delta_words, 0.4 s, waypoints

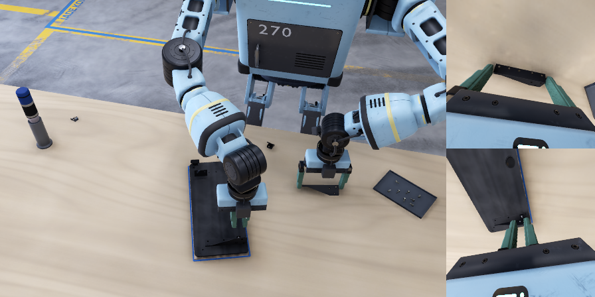R 45 873 585, -2 100 -2, 100 2 8, 15. L 282 939 758, -1 100 0, 100 1 -1, 110. Base. Camera 959, 0 72 69, 100 -1 0

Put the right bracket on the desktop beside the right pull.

R tipaway 0 L down 5 near 1 B500500500
